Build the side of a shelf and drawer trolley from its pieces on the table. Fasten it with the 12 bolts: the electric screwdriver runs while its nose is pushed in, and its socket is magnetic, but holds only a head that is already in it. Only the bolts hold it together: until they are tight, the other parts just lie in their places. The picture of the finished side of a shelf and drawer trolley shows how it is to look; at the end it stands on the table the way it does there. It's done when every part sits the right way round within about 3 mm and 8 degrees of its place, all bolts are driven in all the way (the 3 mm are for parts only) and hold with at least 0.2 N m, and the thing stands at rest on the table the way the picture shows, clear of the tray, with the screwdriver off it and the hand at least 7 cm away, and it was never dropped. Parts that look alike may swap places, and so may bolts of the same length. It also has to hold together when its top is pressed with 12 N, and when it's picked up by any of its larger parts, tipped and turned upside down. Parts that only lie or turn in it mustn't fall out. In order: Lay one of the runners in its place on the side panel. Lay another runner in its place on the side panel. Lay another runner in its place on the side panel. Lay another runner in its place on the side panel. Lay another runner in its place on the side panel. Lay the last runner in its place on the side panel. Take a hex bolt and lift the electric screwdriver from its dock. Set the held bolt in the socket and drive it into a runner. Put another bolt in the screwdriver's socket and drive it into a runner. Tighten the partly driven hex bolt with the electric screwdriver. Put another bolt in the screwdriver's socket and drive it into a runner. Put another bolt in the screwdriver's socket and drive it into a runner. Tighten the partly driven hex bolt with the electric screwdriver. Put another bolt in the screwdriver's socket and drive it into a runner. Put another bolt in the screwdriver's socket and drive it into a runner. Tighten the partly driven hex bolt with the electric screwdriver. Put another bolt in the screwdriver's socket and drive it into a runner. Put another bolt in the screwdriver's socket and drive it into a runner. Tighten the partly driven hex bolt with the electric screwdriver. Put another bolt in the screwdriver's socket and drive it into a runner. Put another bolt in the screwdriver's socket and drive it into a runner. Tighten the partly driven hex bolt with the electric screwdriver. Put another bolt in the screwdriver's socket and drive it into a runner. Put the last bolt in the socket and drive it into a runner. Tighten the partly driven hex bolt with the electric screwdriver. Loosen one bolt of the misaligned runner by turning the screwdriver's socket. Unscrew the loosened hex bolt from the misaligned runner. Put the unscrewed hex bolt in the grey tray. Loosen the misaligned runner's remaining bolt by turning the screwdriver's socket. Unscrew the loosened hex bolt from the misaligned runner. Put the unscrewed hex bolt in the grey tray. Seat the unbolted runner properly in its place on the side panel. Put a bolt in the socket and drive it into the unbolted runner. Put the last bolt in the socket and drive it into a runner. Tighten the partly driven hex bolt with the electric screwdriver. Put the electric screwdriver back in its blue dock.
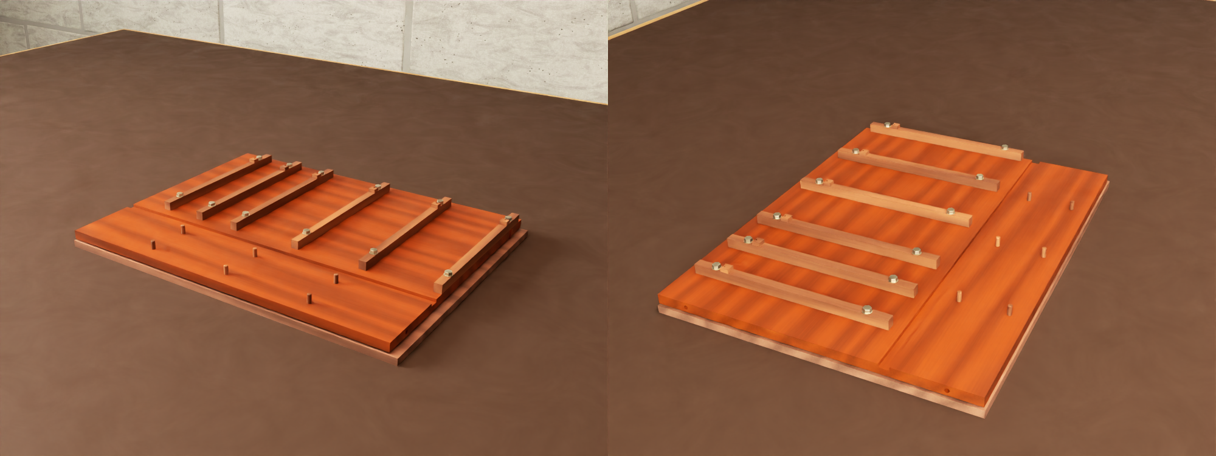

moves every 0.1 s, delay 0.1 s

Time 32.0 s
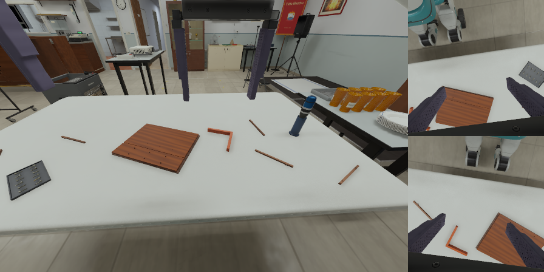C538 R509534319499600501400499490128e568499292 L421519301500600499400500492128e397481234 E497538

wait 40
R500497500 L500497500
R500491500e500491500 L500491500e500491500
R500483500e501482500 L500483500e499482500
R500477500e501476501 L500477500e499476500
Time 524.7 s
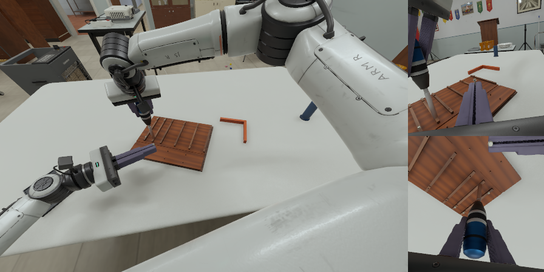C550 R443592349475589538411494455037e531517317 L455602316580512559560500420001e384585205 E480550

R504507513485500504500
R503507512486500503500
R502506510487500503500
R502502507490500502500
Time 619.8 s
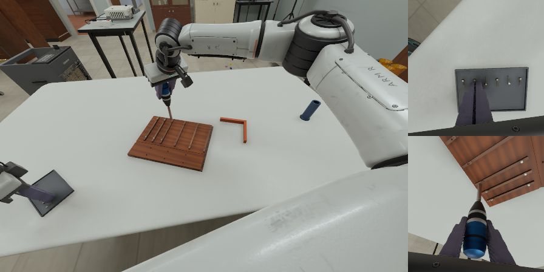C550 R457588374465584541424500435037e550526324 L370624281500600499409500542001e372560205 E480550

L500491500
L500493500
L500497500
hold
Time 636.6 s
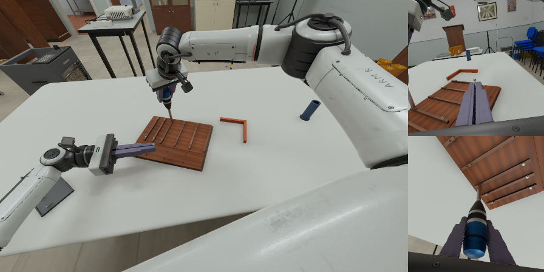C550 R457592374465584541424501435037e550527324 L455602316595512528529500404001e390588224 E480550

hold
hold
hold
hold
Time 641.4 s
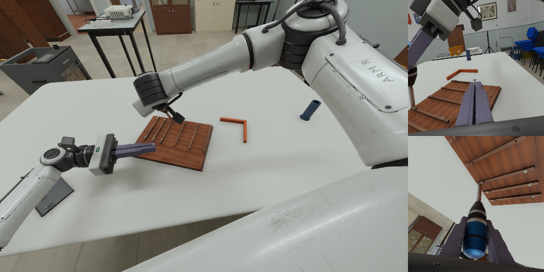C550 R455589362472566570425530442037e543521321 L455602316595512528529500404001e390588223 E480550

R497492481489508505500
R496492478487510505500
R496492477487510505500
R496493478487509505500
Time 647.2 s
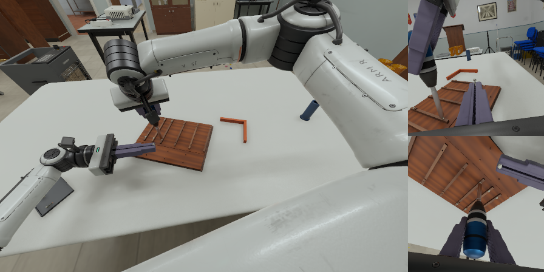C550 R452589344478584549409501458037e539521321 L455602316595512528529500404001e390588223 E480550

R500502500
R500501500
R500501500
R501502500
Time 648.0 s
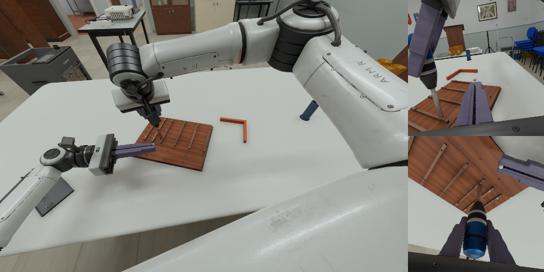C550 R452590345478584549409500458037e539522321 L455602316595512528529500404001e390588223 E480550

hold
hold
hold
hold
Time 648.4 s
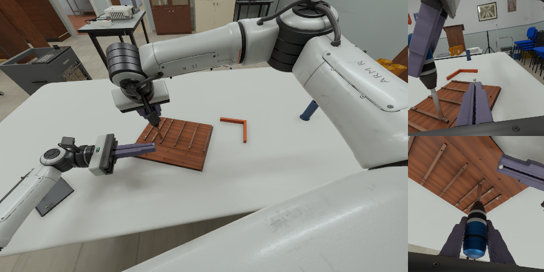C550 R452590345478584549409500458037e539522321 L455602316595512528529500404001e390588223 E480550

hold
hold
hold
hold
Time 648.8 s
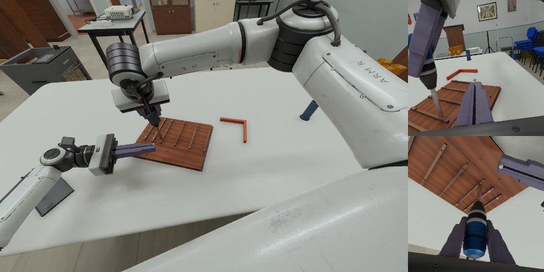C550 R452590345478584549409501458037e539522321 L455602316595512528529500404001e390588223 E480550

hold
hold
hold
hold
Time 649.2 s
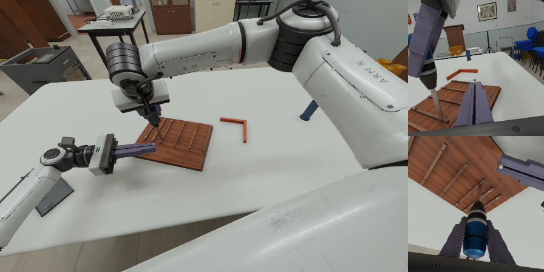C550 R452590345478584549409501458037e539522321 L455602316595512528529500404001e390588223 E480550

hold
hold
hold
hold
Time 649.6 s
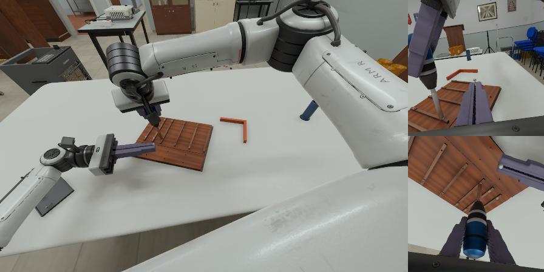C550 R452590345478584549409501458037e539522321 L455602316595512528529500404001e390588223 E480550

hold
hold
hold
hold
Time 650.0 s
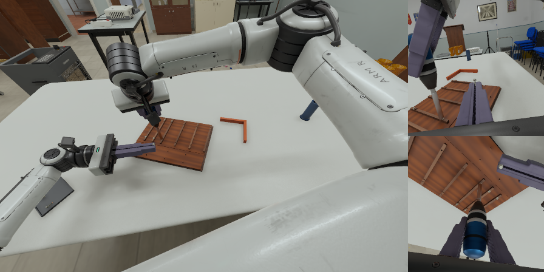C550 R452590345478584549409501458037e539522321 L455602316595512528529500404001e390588223 E480550

hold
hold
hold
hold
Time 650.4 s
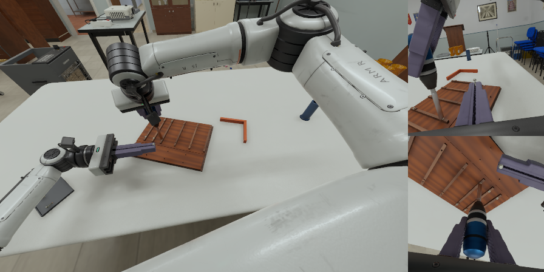C550 R452590345478584549409501458037e539522321 L455602316595512528529500404001e390588223 E480550

hold
hold
hold
hold
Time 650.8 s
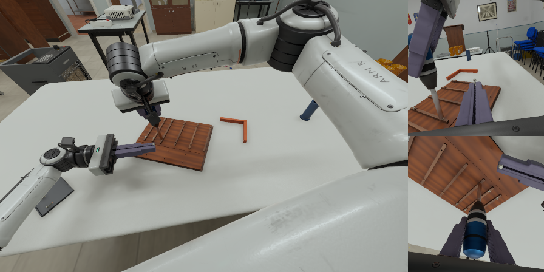C550 R452590345478584549409501458037e539522321 L455602316595512528529500404001e390588223 E480550

hold
hold
hold
hold
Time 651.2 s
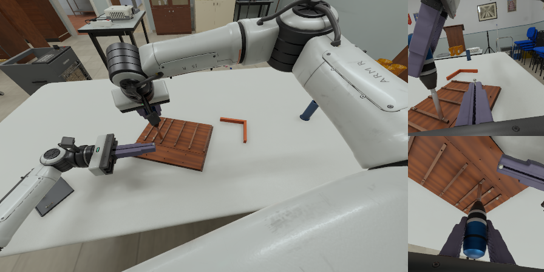C550 R452590345478584549409501458037e539522321 L455602316595512528529500404001e390588223 E480550

hold
hold
hold
hold
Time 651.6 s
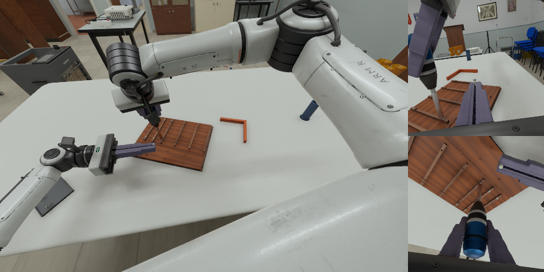C550 R452590345478584549409501458037e539522321 L455602316595512528529500404001e390588223 E480550

hold
hold
hold
hold
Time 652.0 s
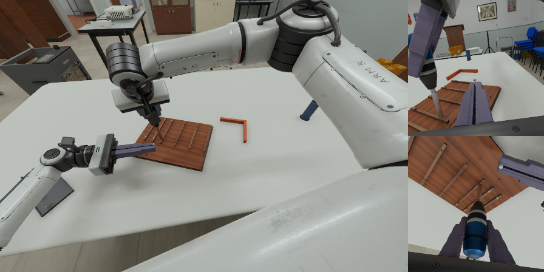C550 R452590345478584549409501458037e539522321 L455602316595512528529500404001e390588223 E480550

hold
R500500500
R500498500
R500498499
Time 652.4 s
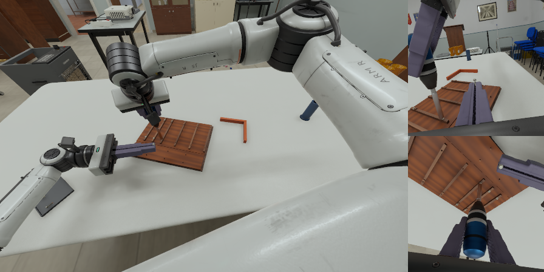C550 R452590345478584549409501458037e539522321 L455602316595512528529500404001e390588223 E480550

hold
hold
R500499500
R500501500
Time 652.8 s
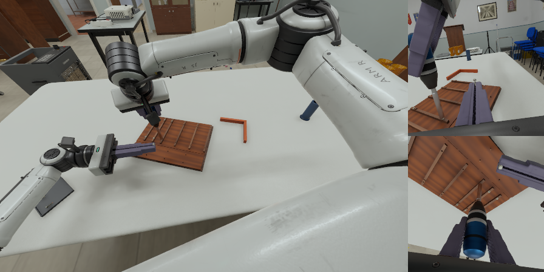C550 R452590344478584549409501458037e539522321 L455602316595512528529500404001e390588223 E480550

R500502500
hold
hold
hold
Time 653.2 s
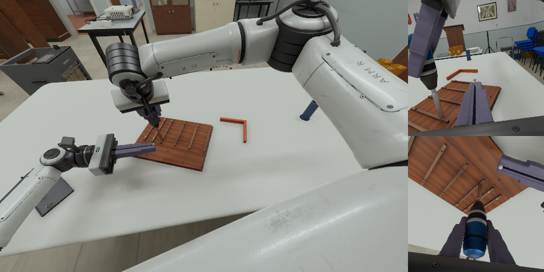C550 R452590344478584549409501458037e539522321 L455602316595512528529500404001e390588223 E480550

hold
hold
hold
hold
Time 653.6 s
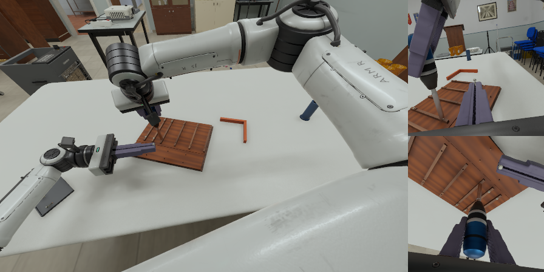C550 R452590344478584549409501458037e539522321 L455602316595512528529500404001e390588223 E480550

hold
hold
hold
hold
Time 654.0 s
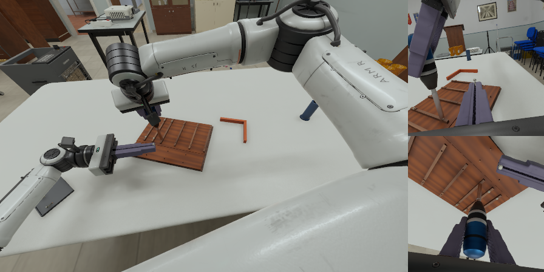C550 R452590344478584549409501458037e539522321 L455602316595512528529500404001e390588223 E480550

hold
hold
hold
hold
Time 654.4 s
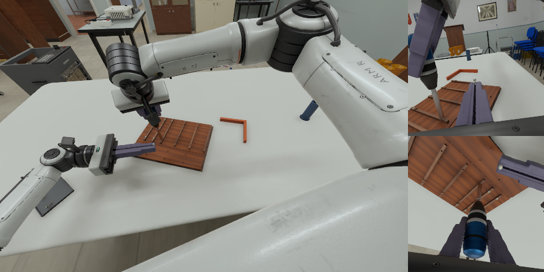C550 R452590344478584549409501458037e539522321 L455602316595512528529500404001e390588223 E480550

hold
hold
hold
hold
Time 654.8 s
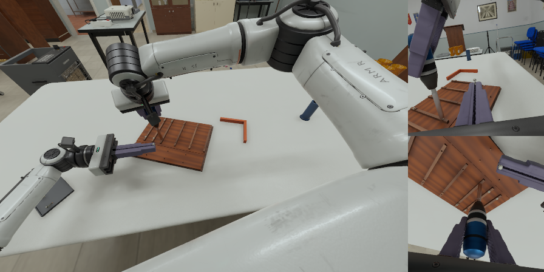C550 R452590344478584549409501458037e539522321 L455602316595512528529500404001e390588223 E480550

hold
hold
hold
hold
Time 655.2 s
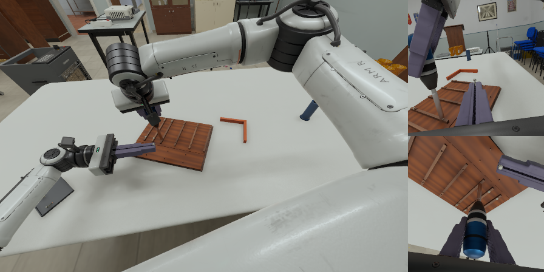C550 R452590344478584549409501458037e539522321 L455602316595512528529500404001e390588223 E480550

hold
hold
hold
hold
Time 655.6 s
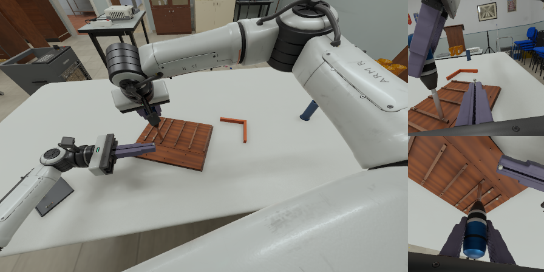C550 R452590344478584549409501458037e539522321 L455602316595512528529500404001e390588223 E480550

hold
hold
hold
hold
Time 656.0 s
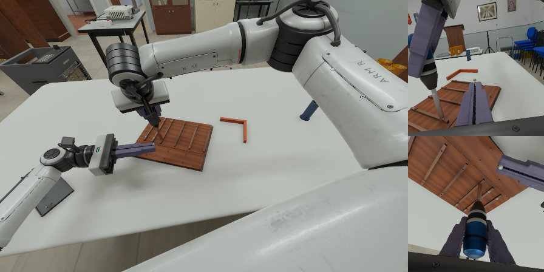C550 R452590344478584549409501458037e539522321 L455602316595512528529500404001e390588223 E480550

hold
hold
hold
hold
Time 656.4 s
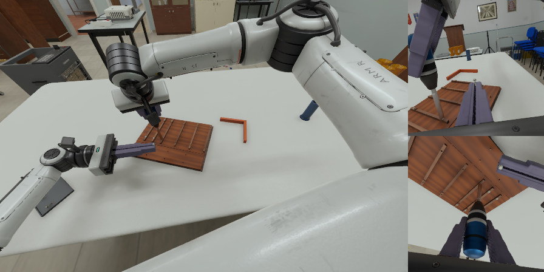C550 R452590344478584549409501458037e539522321 L455602316595512528529500404001e390588223 E480550

hold
hold
hold
hold
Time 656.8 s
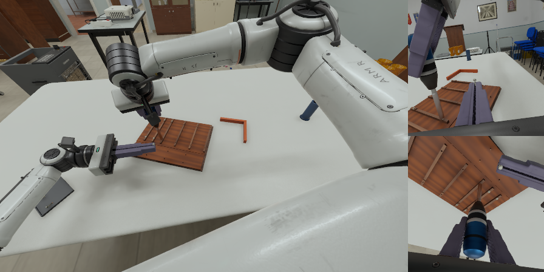C550 R452590344478584549409501458037e539522321 L455602316595512528529500404001e390588223 E480550

hold
hold
hold
hold
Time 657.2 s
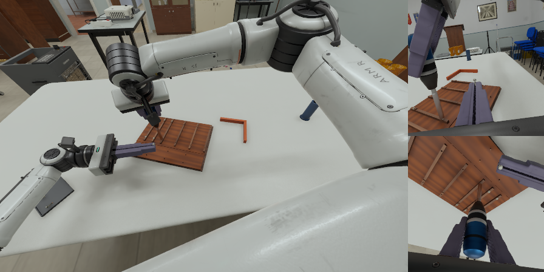C550 R452590344478584549409501458037e539522321 L455602316595512528529500404001e390588223 E480550

hold
hold
hold
hold
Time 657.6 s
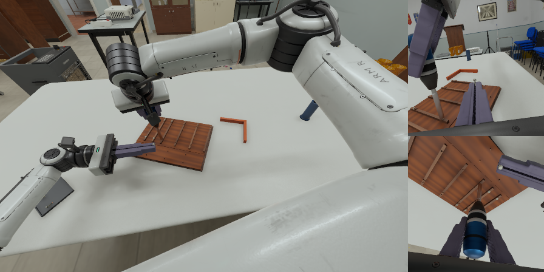C550 R452590344478584549409501458037e539522321 L455602316595512528529500404001e390588223 E480550

hold
R500503500
R500505501
R500506501
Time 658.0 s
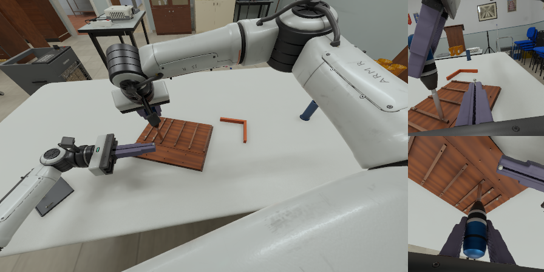C550 R452590344478584549409501458037e539522321 L455602316595512528529500404001e390588223 E480550

R500506501
R500505501
R500505501
hold
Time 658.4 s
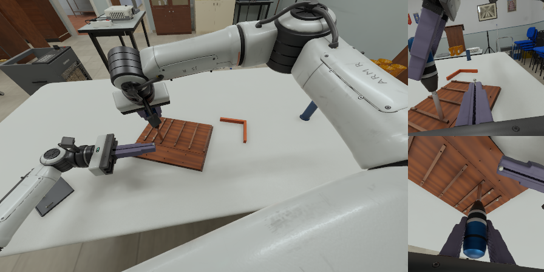C550 R452591345478584549409501458037e539523321 L455602316595512528529500404001e390588224 E480550

hold
R500504500500500500500
hold
hold
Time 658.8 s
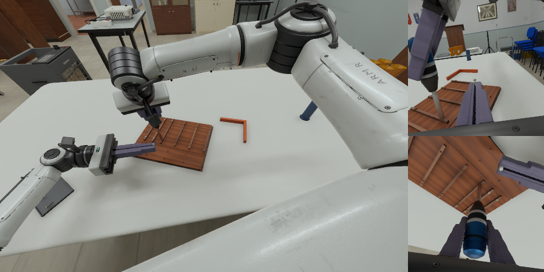C550 R452592345478584549409500458037e539523321 L455602316595512528529500404001e390588223 E480550

hold
hold
R500505500
hold
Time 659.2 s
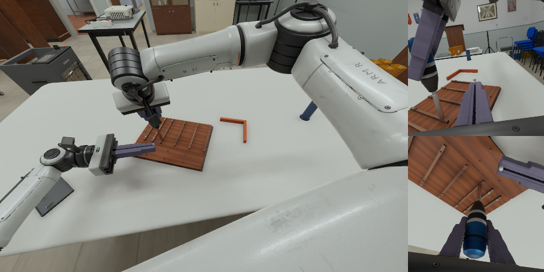C550 R452592345478584549409501458037e539523321 L455602316595512528529500404001e390588223 E480550

R500505501
hold
hold
hold
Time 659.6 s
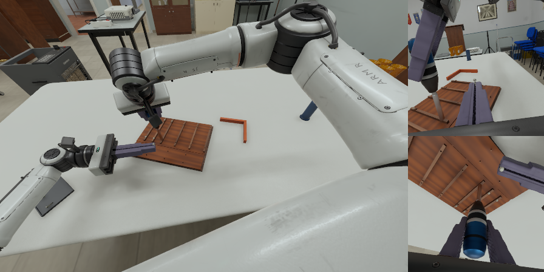C550 R452592345477584549410500457037e539523321 L455602316595512528529500404001e390588224 E480550

hold
hold
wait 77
R500504500
R500501497504500501500
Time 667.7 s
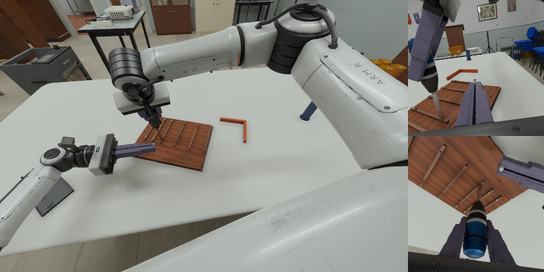C550 R452592345478584549409500458037e539523321 L455602316595512528529500404001e390588224 E480550

R501499492509500502500
R502499488512500502500
R502500486514500502500
R502501486515500502500
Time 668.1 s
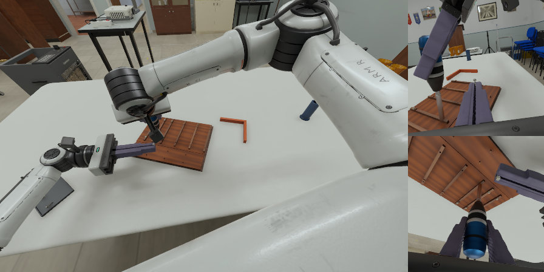C550 R453591340475576561409504458037e538521321 L455602316595512528529500404001e390588223 E480550

R502501486514500502500
R502501488513500502500
R501500490511500502500
R500495495506501501500
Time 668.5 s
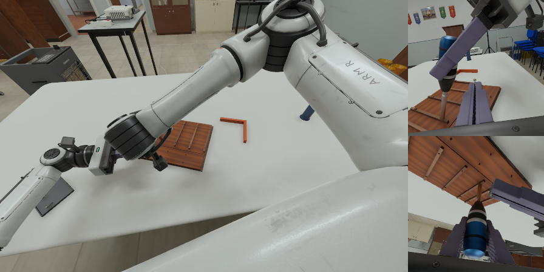C550 R454591334473560575409509459037e532521318 L455602316595512528529500404001e390588223 E480550

R500488500
R500476501
R500469500
R501462497498502500500
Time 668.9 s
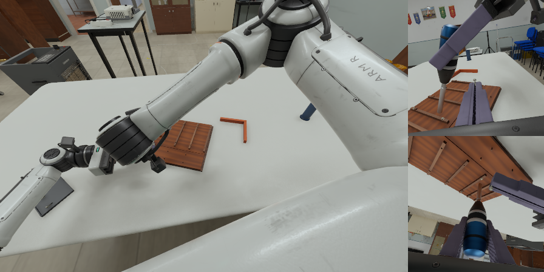C550 R454585333473558577409510460037e531518317 L455602316595512528529500404001e390588223 E480550

R501457492494504500500
R502463488490507500500
R503474487487509500500
R503481486486509500500
